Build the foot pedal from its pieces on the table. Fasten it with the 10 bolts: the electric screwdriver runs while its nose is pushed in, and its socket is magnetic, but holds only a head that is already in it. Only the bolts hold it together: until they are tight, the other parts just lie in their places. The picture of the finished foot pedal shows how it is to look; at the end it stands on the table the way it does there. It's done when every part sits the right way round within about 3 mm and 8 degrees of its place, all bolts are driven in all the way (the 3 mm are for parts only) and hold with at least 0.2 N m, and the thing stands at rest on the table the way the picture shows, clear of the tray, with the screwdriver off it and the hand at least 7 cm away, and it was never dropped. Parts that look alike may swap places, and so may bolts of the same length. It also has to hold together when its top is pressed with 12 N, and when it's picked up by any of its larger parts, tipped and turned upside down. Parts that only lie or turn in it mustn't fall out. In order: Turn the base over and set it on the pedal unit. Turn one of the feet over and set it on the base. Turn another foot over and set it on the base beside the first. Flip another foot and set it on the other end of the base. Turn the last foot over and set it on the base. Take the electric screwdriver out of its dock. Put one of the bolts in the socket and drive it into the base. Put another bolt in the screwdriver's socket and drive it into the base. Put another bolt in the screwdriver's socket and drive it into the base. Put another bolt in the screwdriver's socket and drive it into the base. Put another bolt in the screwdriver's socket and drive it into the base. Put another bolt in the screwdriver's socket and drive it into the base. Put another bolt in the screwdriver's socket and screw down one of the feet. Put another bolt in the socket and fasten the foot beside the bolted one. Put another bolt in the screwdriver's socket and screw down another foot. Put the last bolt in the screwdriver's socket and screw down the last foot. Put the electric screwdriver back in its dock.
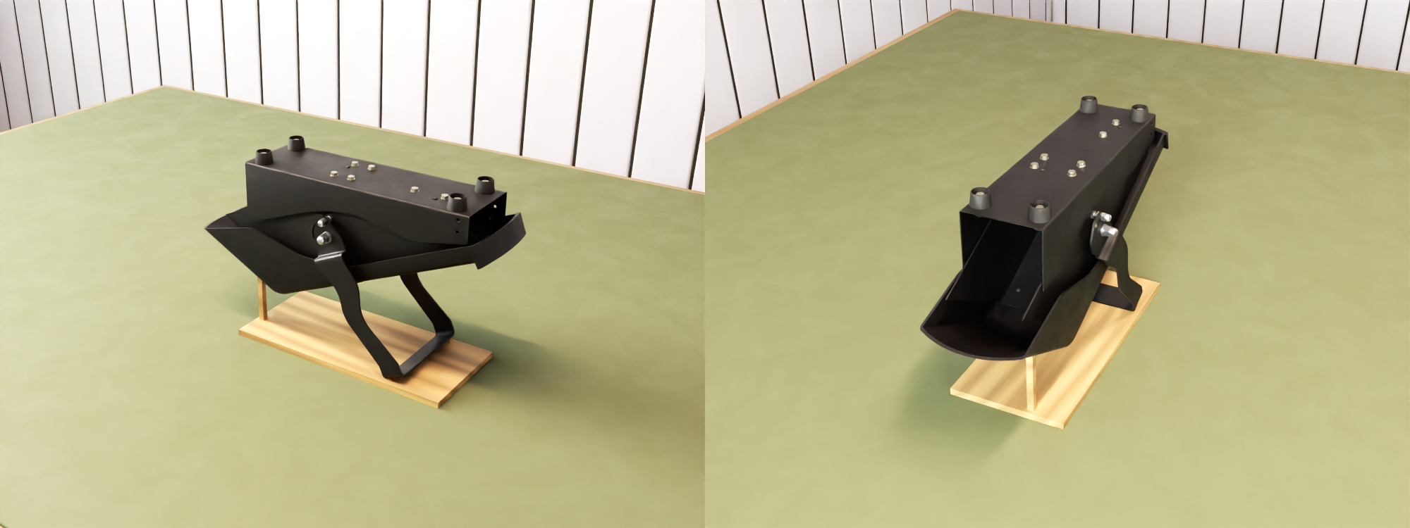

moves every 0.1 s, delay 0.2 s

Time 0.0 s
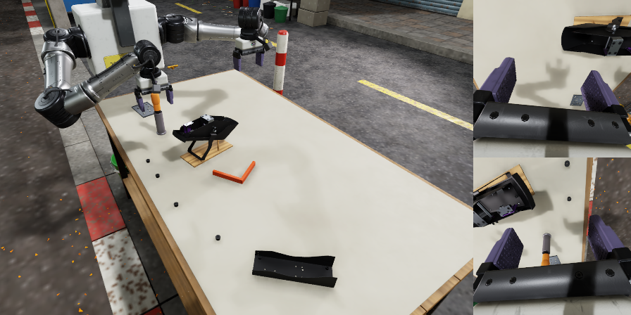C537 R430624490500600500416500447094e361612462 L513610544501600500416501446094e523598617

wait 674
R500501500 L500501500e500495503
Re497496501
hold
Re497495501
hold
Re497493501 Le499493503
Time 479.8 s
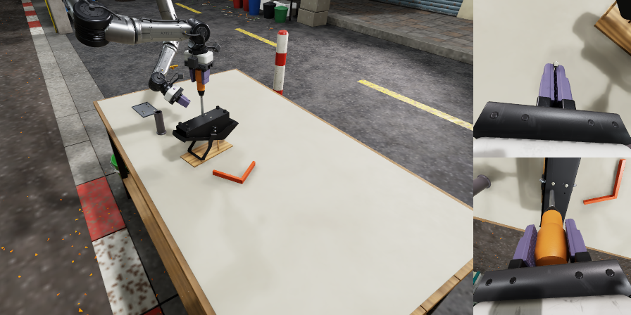C537 R467615522499600500589501454037e395555486 L442673585580557482478500402002e419605663

hold
R499504500
L500500500
hold
R500504500
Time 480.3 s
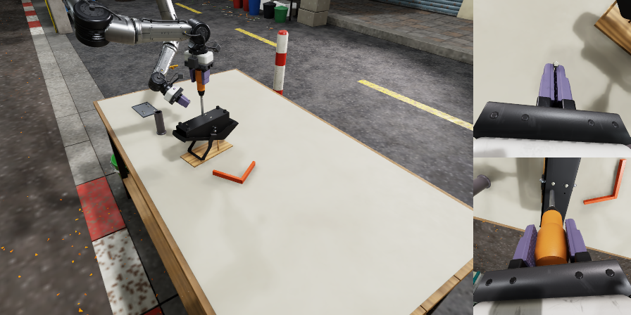C537 R467615522499600500589501454037e395555486 L442673585580557482478500402002e419605663

R500505500
hold
R499504500
hold
hold
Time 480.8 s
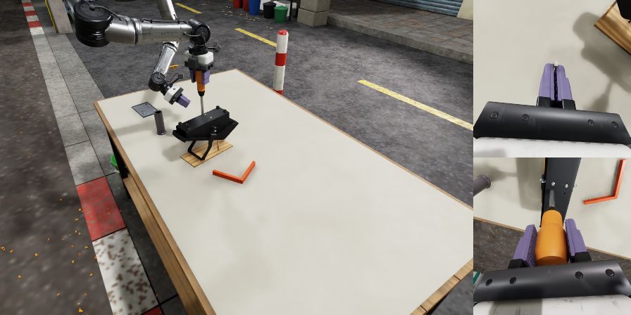C537 R467616522499600501589501454037e395555486 L442673585580557482478500402002e419605663

hold
hold
hold
hold
hold
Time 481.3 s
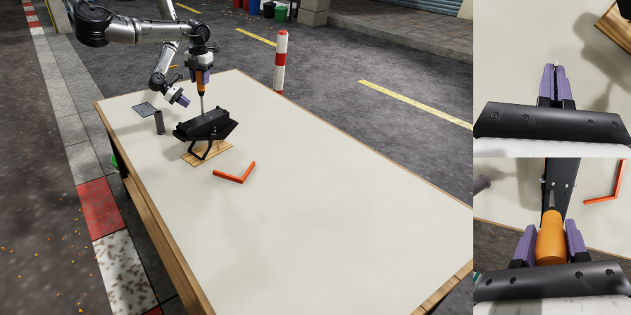C537 R467616522499600500589501455037e395555486 L442673585580557482478500402002e419605663

hold
hold
R500502500
R500501500
R500500500
R500500500
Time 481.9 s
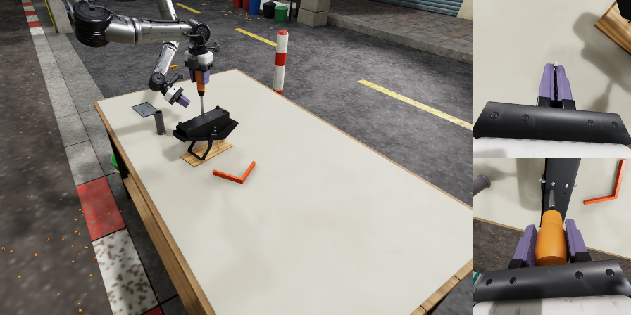C537 R467615522499600501589501454037e395555486 L442673585580557482478500402002e419605663

R500500500
R500500500
hold
hold
hold
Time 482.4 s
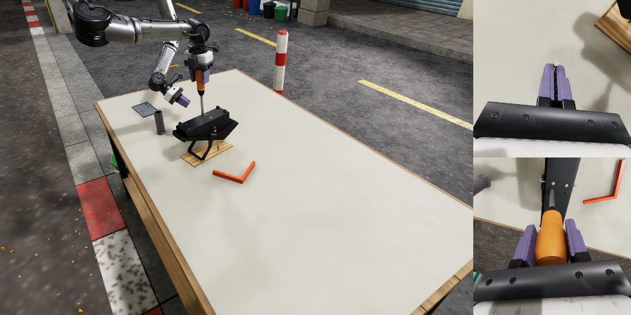C537 R467615522499600500589501454037e395555486 L442673585580557482478500402002e419605663

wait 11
R500499500
R500498500
R500496500
R501491500
R501485501
R498484507
R493486518
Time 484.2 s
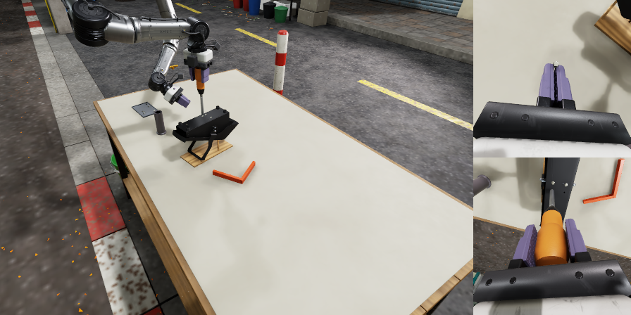C537 R467612522500600500589500454037e395554485 L442673585580557482478500402002e419605663

R489490529500499500500
R486494538500498500500
R484499542
R483502544501498500500
R484507544501498500500e509510515
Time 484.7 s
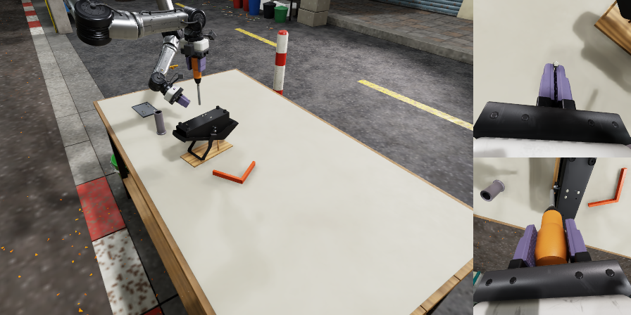C537 R462607536500600500590500456037e396554486 L442673585580557482478500402002e419605663

R484515544500498500500
R484520544500498501500
R485520543500498500500
R485519541500498500500
R485519540501498500500
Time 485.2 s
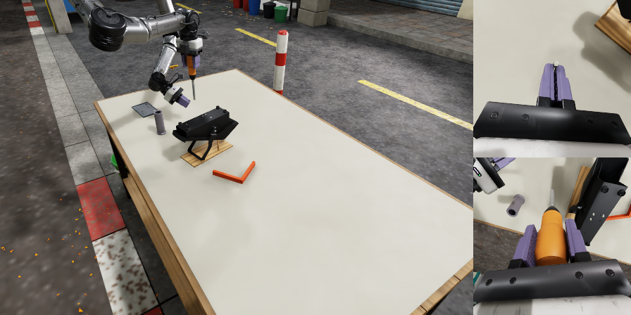C537 R453616561500600500591500459037e401564498 L442673585580557482478500402002e419605663

R486516535
R490510523500499500500
R495504511
R499501503
hold
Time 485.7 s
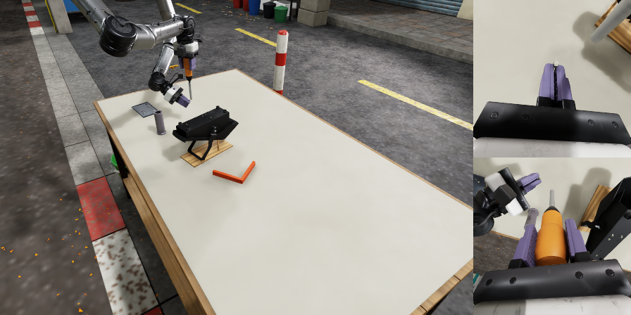C537 R447623576500600500592500461037e403570508 L442673585580557482478500402002e419605663

hold
R500499500
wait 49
R500499500500499500500
R500499500500497500500 L501501498500500501500
R500499500500495500500 L502501495500500502500
R500499500500494500500 L504501490501500503500
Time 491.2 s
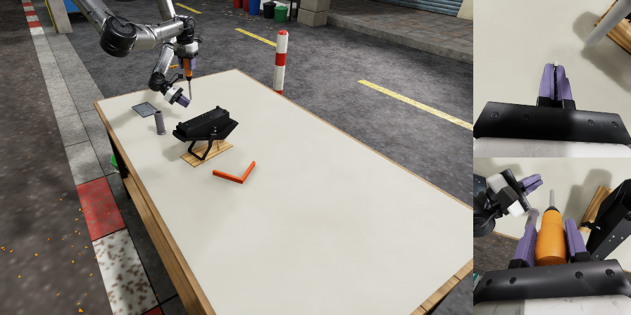C537 R447623577500600501593500463037e403570508 L442674585580557482478500402002e419605663

R499499501500494500500 L505501487501500505500
L505501485501500506500
R500499500 L505501487501500506500
L503500490501500504500
L502500495
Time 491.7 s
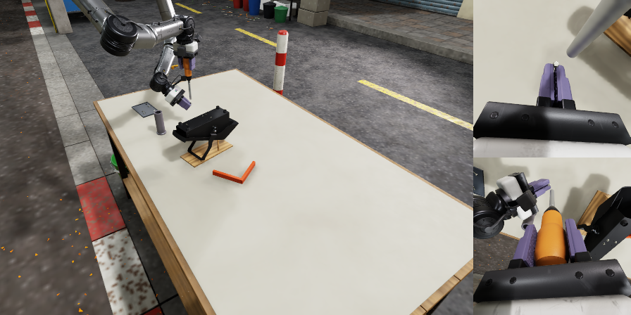C537 R446623577500600501595500470037e404570508 L444674579575563483478500402002e420605659

L501500498500500501500
hold
hold
hold
hold
hold
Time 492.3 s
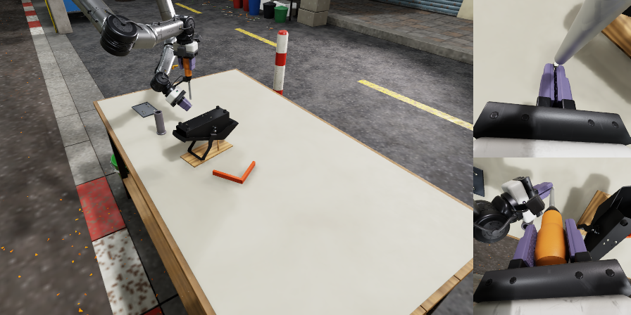C537 R447623577500600500595500470037e404570508 L445674577573566483478500402002e420605657

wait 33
L500498500
L500495500500502500500
L500492501500503500500
L500490501500504500500
L499490501500504500500
L500491500500503499500
L500493500
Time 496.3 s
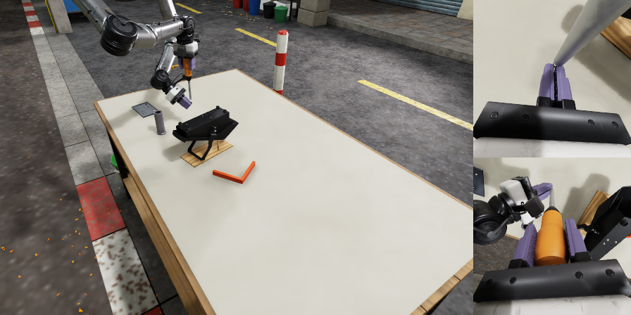C537 R447623577500600501595500470037e404570508 L444671578573566480474500403002e421604660

L500495499500499500500
L500498500500496500500
L500499499500495500500e499501494
L500499499500494500500
L501499500500494500500
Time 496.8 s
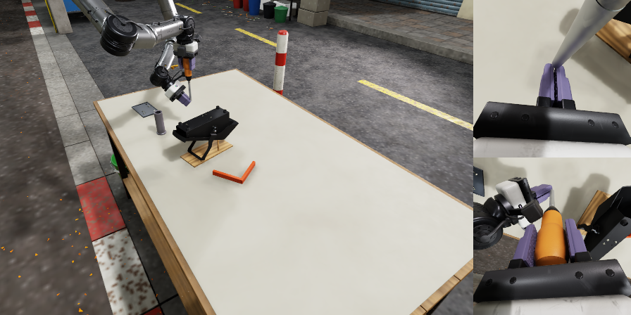C537 R447623577500600500595500470037e404570508 L444668578573565481475500403002e422604660

L500500500500495500500
L499500500500496500500
hold
L500499500500502500500
L501499501500504500500
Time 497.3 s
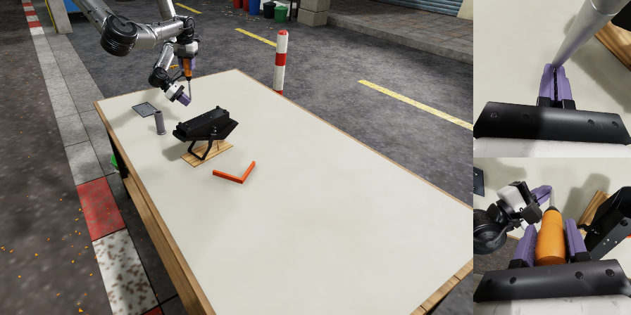C537 R446623577500600500595500470037e404570508 L444668578575565487483500401002e420605658

L501499501500504500500
L500499500
hold
hold
hold
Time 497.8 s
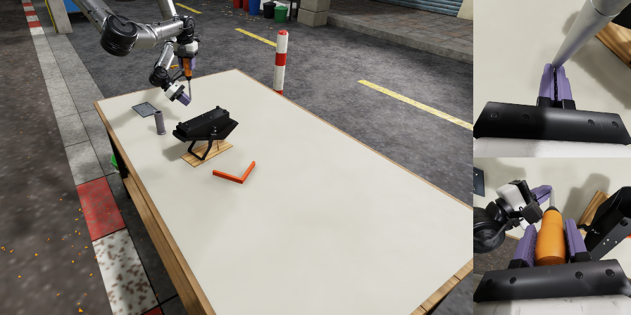C537 R446623577500600501595500470037e404570507 L444667578574566484479500402002e421604660

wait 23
L500500500500500500515
L500500500500500500508
hold
hold
hold
hold
L500500500500500500519
R501497500 L498500500
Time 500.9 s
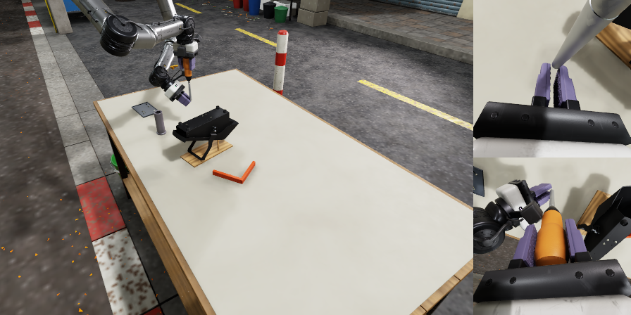C537 R446623577500600500595500470037e404570507 L444667578574566484479500402009e421604660

R501494499 L494500501
R503488495 L486500503500502501500
R505482488500501500500 L477501506501504503500
R511479476500502500500 L473502507503509507500e499499513
R516479464500503500500 L473503507504514511500
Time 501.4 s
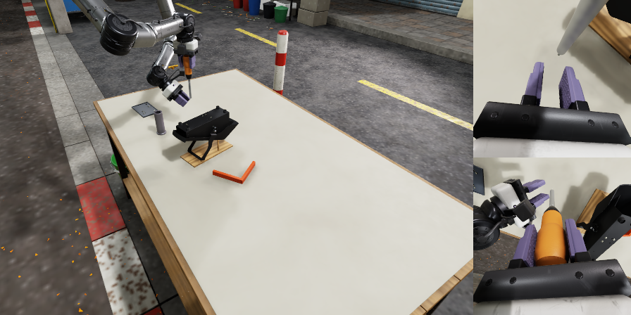C537 R448618574500600500595500469037e404567505 L438667579572567482476500403028e419605662

R521479457500504500500 L473505508506519515500
R521479456500504500500 L469507511508523518500e517493519
R521480456500504500500 L468508512511525518500
R521482455500504500500 L469507511512525517500
R520488453500505499500 L468507511513524517500
